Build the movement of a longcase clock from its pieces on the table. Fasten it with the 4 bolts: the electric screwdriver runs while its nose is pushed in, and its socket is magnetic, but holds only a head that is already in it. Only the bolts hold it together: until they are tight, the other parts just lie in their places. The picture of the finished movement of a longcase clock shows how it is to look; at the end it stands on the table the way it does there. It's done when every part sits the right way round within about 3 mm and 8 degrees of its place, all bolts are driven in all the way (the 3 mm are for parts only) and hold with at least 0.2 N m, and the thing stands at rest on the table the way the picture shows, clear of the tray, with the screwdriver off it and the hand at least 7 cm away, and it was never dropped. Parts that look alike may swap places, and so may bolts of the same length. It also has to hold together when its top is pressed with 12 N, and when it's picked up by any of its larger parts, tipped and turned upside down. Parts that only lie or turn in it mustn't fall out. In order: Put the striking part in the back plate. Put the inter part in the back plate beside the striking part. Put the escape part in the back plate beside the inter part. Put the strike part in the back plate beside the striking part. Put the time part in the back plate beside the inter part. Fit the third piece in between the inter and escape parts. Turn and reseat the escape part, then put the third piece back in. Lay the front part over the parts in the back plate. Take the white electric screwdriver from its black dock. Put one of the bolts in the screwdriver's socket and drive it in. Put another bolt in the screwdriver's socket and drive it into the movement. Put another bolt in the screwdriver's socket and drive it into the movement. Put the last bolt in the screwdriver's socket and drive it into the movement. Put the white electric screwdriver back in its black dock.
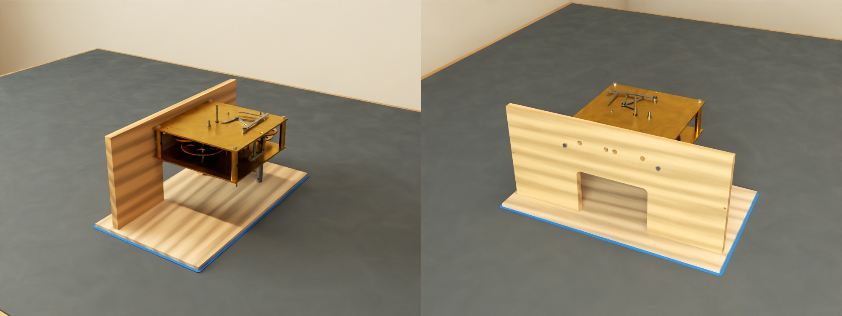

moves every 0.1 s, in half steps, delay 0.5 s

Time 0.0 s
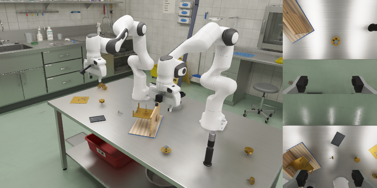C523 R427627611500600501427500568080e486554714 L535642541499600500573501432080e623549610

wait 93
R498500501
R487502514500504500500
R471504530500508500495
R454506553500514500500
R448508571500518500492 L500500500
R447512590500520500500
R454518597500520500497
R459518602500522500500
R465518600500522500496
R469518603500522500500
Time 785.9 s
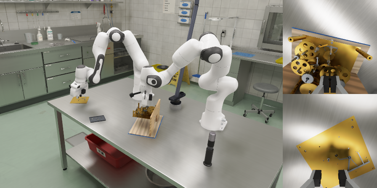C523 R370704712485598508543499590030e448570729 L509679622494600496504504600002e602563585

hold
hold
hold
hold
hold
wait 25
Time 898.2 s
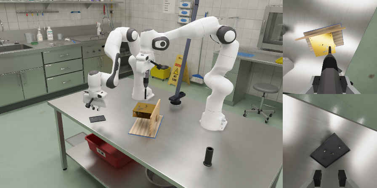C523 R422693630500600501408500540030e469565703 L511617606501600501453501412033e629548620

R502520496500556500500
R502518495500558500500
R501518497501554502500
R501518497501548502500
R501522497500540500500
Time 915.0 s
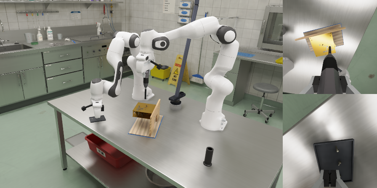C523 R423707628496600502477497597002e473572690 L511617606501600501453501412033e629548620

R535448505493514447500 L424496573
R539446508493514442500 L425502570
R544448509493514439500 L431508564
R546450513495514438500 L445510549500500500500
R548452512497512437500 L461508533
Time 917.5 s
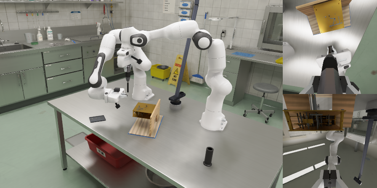C523 R479664635598494479521499598002e458570708 L480617635501600500453501412033e598557619

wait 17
R502494499499500498500
R505488497
R505486497497502499500
R503488498
R502492499
R502494499
R503494501
R504496500
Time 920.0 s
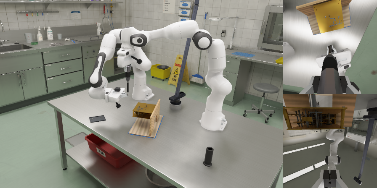C523 R480663635598494479521499598002e459569708 L480617635501600500453501412033e598557619

R506498499
R506498499501500502500
R503498498502500508500
R502498499503500514500
R500498500504498519500
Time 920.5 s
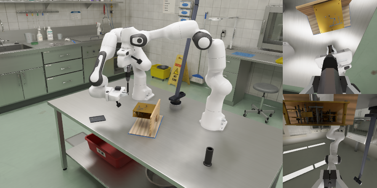C523 R481661634597494478522500598002e460567709 L480617635501600500453501412033e598557619

R499498498504500519500
R497498499504500519500
R497498502505500520500
R497498502505500520500
R497498499505500518500
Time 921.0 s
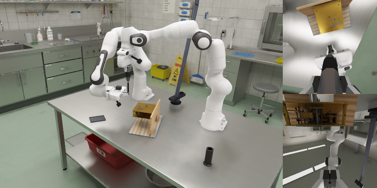C523 R481660634597499478522500597002e463565710 L480617635502600500453501412033e598557619

R497498499503500514500
R498494501502500508500
R498492501
R500492500
R500492500498500497500
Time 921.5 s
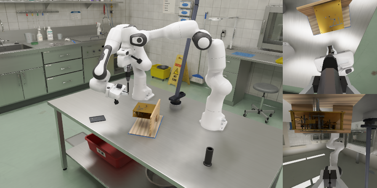C523 R481660634596517478522500598002e470560713 L480617635502600500453501412033e598557619

R500492500497500490500
R502492499496500484500
R502492499496500481500
R502494499495500480500
R502494499494500478500
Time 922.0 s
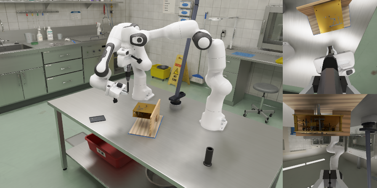C523 R480660635595524479522499598002e474558714 L480616635501600500453501412033e598557619

R502496499495500480500
R502496499496500481500
R500496500498500488500
R500498500
R500502500
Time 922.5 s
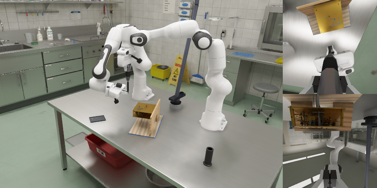C523 R480658634597512478522500597002e469561712 L480616635501600500454501411033e598557619

R502510499
R502510499
hold
hold
hold
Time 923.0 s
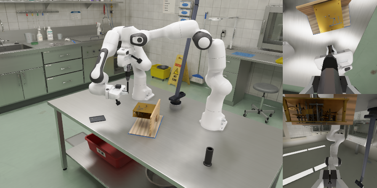C523 R481658634597499478522500597003e464564710 L480616635500600500454500411033e599556619

hold
R500502500500500500514
R500502500500500500509
hold
hold
hold
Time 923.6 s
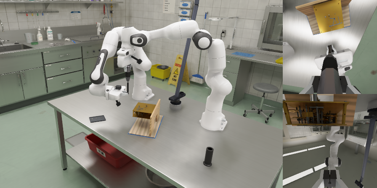C523 R481660634597499478522500597001e463565710 L480617635501600500453500412033e598556619

hold
hold
hold
R494502501
R486504503
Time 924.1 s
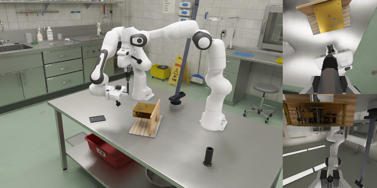C523 R481660634597499478522500597010e463565710 L480617635501600500453501412033e598557619

R476508507501500502500
R468510509501500506500
R464512509501500511500
R463512507502500512500
R472510507503500510500
R486506503
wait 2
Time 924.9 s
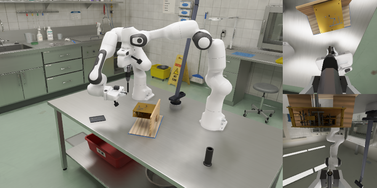C523 R476662635597501478522500597010e461566710 L480617635501600500453501412033e598557619

hold
hold
hold
hold
hold
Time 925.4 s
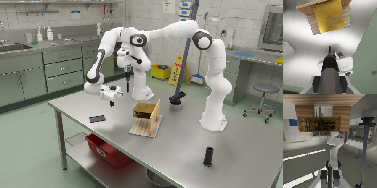C523 R471664637597507478522500597010e461566710 L480617635501600500453501412033e598557619

hold
hold
hold
hold
hold
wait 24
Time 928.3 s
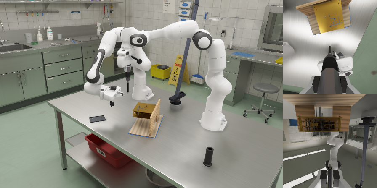C523 R471664637597507478522500597010e461566710 L480617635501600500453501412033e598557619

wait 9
R498500504498498504500 L502500487499500498500
R493498508494496510500 L503504469498500492500
R486496512490496519500 L503510441497500486500
R483494519485494527500 L503520420495500480500
R475494525479492537500 L504530410494500478500
R469494531475490546500 L505544419494500478500
R462496535472486552500 L505548435495500482500
R462498538473482554500 L504550459496500489500
R461498541475478553500 L503542480497500495500
R463498540478474554500 L501538493
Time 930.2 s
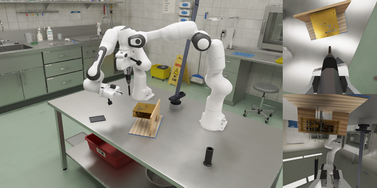C523 R468663639596518480519510598010e464563713 L481619624510599498453503412033e595558617

R462502538478472554500 L499524498
R462504538479470553500 L500512500
R461504541484468553500
R463504540488464553500
R462506538490462552500
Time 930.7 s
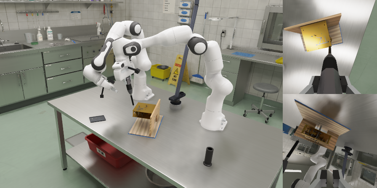C523 R459662649582554483495537593010e479554722 L482632609524597495454506412033e588563613

R462506538492460551500
R463506537495460549500
R464508534499460547500
R467510530501464543500
R472510527503470537500
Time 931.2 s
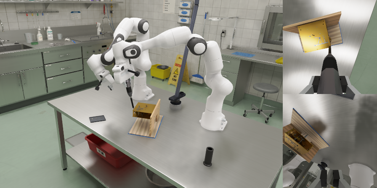C523 R449663659553584490451540577010e494549730 L482635609523597494454506411033e588563613

R478508522502478529500
R486504515502484520500
R491502508501490511500
R498502504500496504500
hold
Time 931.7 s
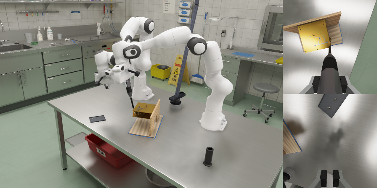C523 R439665669516599498415514551010e505548736 L482635609523597494454506411033e588563613

hold
hold
hold
hold
hold
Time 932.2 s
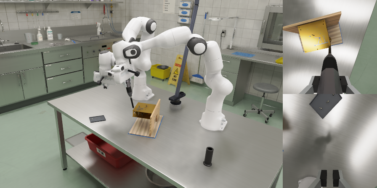C523 R435666673500600501408500539010e508548737 L482635609523597494454506411033e588563613

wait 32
L500502500
L500508500501500497500
L500514500
L500514500
L498506501
L498502501e499500507
L498502501
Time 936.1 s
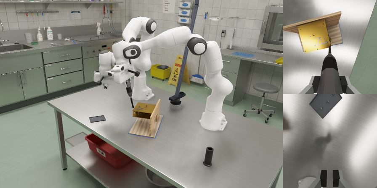C523 R435666673500600501408500539010e508548737 L482636609523597494454506412033e588563613

L497502502
L500502500502500503500
L506500499501500506500
L512496498503500510500
L516496496504500511500
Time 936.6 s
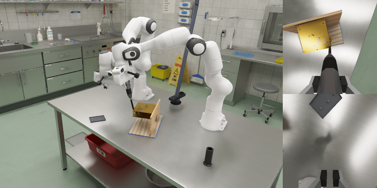C523 R435666673500600501408500539010e508548737 L481638609525597495454507411033e586564613

L520496495504498516500
L522494494504498516500
L522494494504500516500
L524496493503500514500
L524498493503500514500
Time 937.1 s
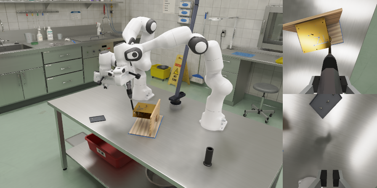C523 R435666673500600501408500539010e508548737 L483639609520598496453506412033e589562613

L522498494504500511500
L514498497504500507500
L506500499
hold
hold
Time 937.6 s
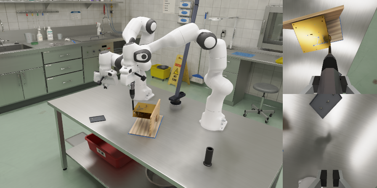C523 R435666673500600501408500539010e508548737 L489638607505600499453502412033e601556614

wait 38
L502504499
L502506499
L502510499
hold
L501510502
hold
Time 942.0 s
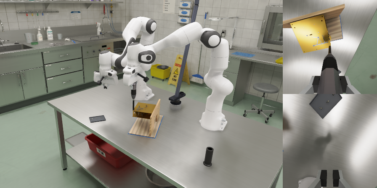C523 R436666673500600501408500539010e508548737 L491638607500600501453501412033e606553615

L503510501
L502510499
hold
L502510499
L503510501
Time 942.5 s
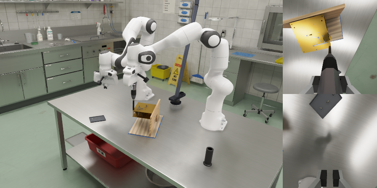C523 R435666673500600501408500539010e508548737 L491639607500600501453501412033e606553615

L503512501
hold
hold
hold
hold
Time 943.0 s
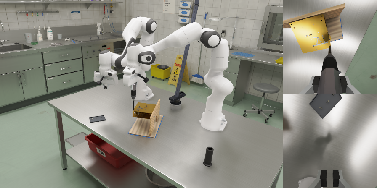C523 R435666673500600501408500539010e508548737 L491639607500600501453501412033e606553615

L502512499
hold
hold
hold
hold
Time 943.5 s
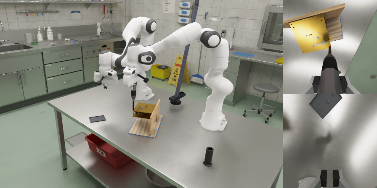C523 R435666673500600501408500539010e508548737 L491640607500600501453501412033e606553615

L503512501
hold
hold
hold
hold
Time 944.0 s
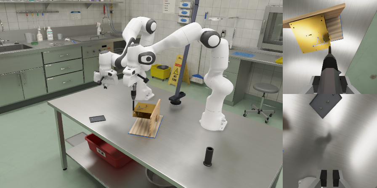C523 R435666673500600501408500539010e508548737 L491640607500600501453501412033e606553615

hold
hold
hold
hold
hold
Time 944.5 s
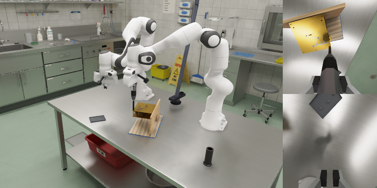C523 R435666673500600501408500539010e508548737 L491640607500600501453501412033e606553615

hold
L500512500
hold
hold
L503512501
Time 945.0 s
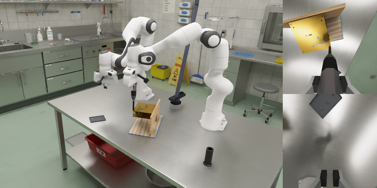C523 R435666673500600501408500539010e508548737 L491640607500600501453501411033e606553615

hold
hold
hold
hold
hold
hold
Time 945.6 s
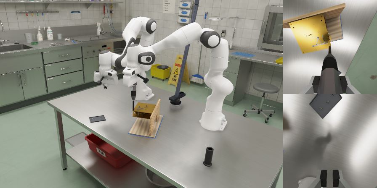C523 R435666673500600501408500539010e508548737 L491640607500600501453501412033e606554615

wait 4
L503508501
L502506499
L502502499
L502500499
hold
L503504501
hold
hold
hold
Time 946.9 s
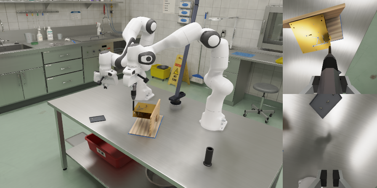C523 R435666673500600501408500539010e508548737 L491640607500600501453501412033e606553615

hold
L502508499
L502510499
L502510499
L503510501
hold
L503510501
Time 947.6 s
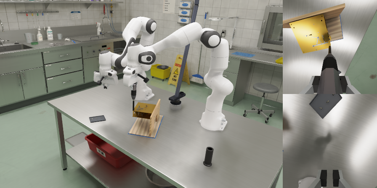C523 R435666673500600501408500539010e508548737 L491639607500600501453501412033e606553615

L502510499
L502512499
hold
hold
hold
L503512501
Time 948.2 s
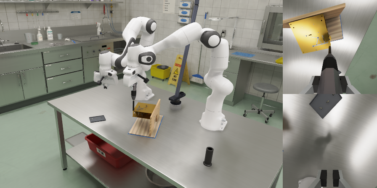C523 R435666673500600501408500539010e508548737 L491640607500600501453501412033e606553615

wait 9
R499500498
R497502495500494500500 L502504499
R496506489500486500500 L503496498
R494510478500474500500 L503486498
R492514470500464500500 L502476499
R487518461500454500500 L503456501
R485522453500444500500 L504440500
R483526450500438500500 L521436500
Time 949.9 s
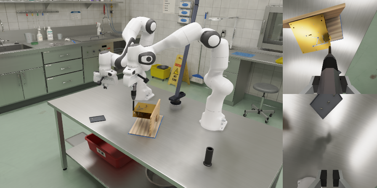C523 R435666672500600501407500536010e507548737 L491640607500600501453501412033e606553615

R485530449498436501500 L543438499
R485534449498436501500 L564442499
R486536451500436500503 L576454496
R485538453500438500500 L569466496499500498500
R486538455498438501500 L552478498
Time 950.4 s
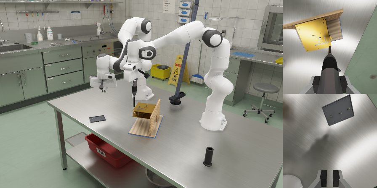C523 R432671662500600501400500496010e497549731 L492630606501600501453502412033e608552615

R487540457498436501496 L531490501
R487540457498436501500
R489544460500436500500
R488548463498438501506
R491550468497440499500
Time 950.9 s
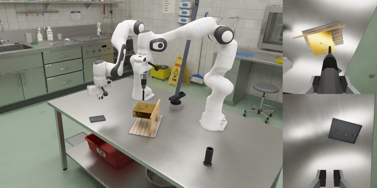C523 R428680649500600501420501440013e483553721 L509619606501600501453501412033e626549620

R492550474499444498500
R495546480498452501500
R496546484498462501500
R497546490500478500500
R497544495500490500500
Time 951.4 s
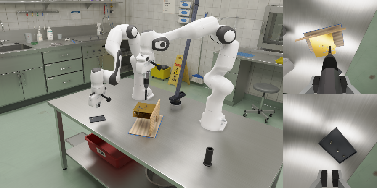C523 R424692639500600500468500405009e470561712 L511618606502600501453502412033e629548621

R499528498
hold
hold
R500500500
hold
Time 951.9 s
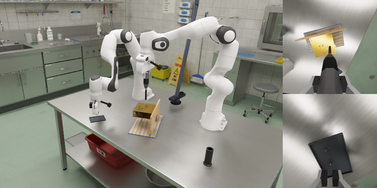C523 R423704634501600500502500400009e459570706 L511618606502600501453502412033e629548621

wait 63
R500502500
R504510500496500498500
R506520499494502494500
R504524500
R503522498498500497500
R502512499
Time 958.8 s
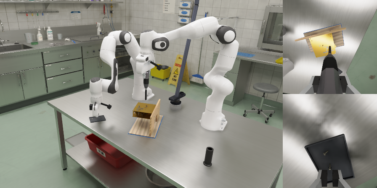C523 R423707634500600500503500400009e458572704 L511618606502600501453502412033e629548621

hold
hold
hold
hold
hold
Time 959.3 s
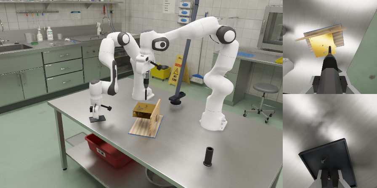C523 R424712634504600497502497400009e455575703 L511618606502600501453502412033e629548621

R500502500
hold
R500504500
hold
hold
R500502500
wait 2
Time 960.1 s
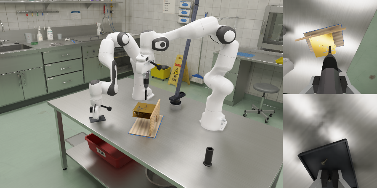C523 R424712634504600497502497400009e454575703 L511618606502600501453502412033e629548621

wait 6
Re489504509
R500502500500500500503
R500502500500500500503
R500500500500500500503
R498500501500500500496
hold
R497500499
R497502499
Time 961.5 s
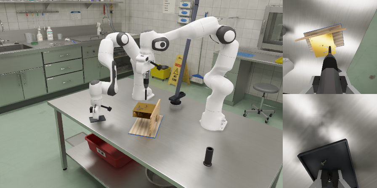C523 R424712634503600497502497400009e453576704 L511618606502600501453502412033e629548621

R496500500
R496500500500500500495
hold
hold
hold
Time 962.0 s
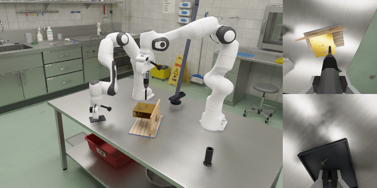C523 R423712634503600497502497400005e453576704 L511618606502600501453502412033e629548621

hold
hold
hold
hold
hold
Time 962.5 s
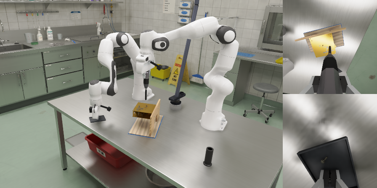C523 R423712634503600497502497400002e453576704 L511618606502600501453502412033e629548621

Re490504510
R500496500
R500486500
R502476499
R500474500
R498480501 L500496500498500501500
R500490500
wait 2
